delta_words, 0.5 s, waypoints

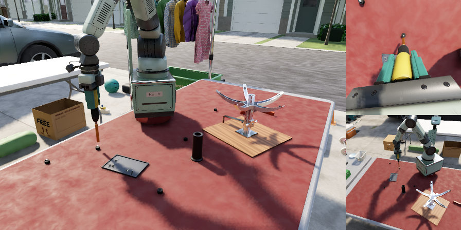R -302 343 896, -1 100 0, 15 0 99, 34. Camera 548, 0 40 92, 100 -1 0

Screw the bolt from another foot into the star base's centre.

R down 11 away 1 tipaway 0 close 34
